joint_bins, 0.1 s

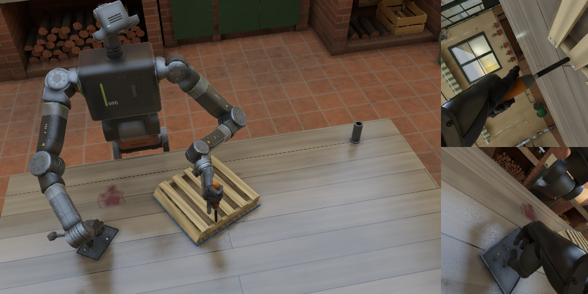R joints 60 16 -67 43 81 -111 -146, 451 -190 17, -5 1 -100, -99 13 5, 2, tips 17 35 106, 18 60 108, 7 43 74, -10 40 66, -22 39 59. L joints 16 40 -28 118 -16 -63 -21, 520 327 192, 58 75 -32, -78 63 6, 0, tips 65 -96 78, 21 -30 72, 6 -28 61, -11 -27 55, -28 -40 70. Torso joints 324. Base. Camera 1534 163 1415, -72 10 -68, 18 98 -4

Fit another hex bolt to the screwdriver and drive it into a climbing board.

127 128 127 124 127 130 124 6 128 128 128 128 128 128 128 128 128 128 128 128 128 128 128 129 129 128 130 130 126 127 0 128 128 128 128 128 128 128 128 128 128 128 128 128 128 128 128 128 128 128
